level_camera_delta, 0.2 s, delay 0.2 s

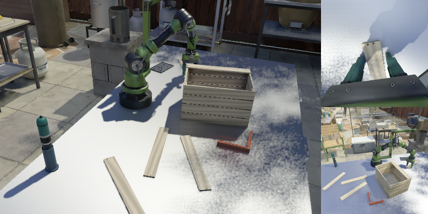R 201 728 1639, 0 100 0, -99 0 -14, 56. Camera 745, 2 51 86, 100 -3 0

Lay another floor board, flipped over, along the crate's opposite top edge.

R500502500500500500460
